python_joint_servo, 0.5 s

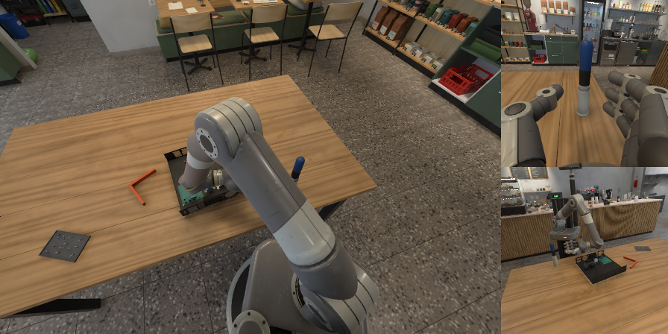R joints -53 52 9 107 -104 133 -152, 409 188 160, 35 -93 -7, -94 -35 0, 71, tips 0 -48 176, 30 46 178, 0 46 178, -30 46 178. Torso joints 691. Base. Head 12 56. Camera 9 172 788, 55 12 -83, 21 -98 0
arm.servo_j([-0.921, 0.900, 0.164, 1.862, -1.807, 2.314, -2.659])
arm.gripper.move(0.071)
arm.move_thumb(0.000, -0.048, 0.176)
arm.move_index(0.030, 0.046, 0.178)
arm.move_middle(0.000, 0.046, 0.178)
arm.move_ring(-0.030, 0.046, 0.178)
torso.move(0.691)
base.move(0.000, 0.000, 0.000)
head.move(0.209, 0.977)

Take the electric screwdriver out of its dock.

arm.servo_j([-0.794, 0.881, 0.183, 1.972, -1.843, 2.229, -2.544])
arm.gripper.move(0.072)
arm.move_thumb(0.000, -0.049, 0.176)
arm.move_index(0.030, 0.047, 0.178)
arm.move_middle(0.000, 0.047, 0.178)
arm.move_ring(-0.030, 0.047, 0.178)
torso.move(0.692)
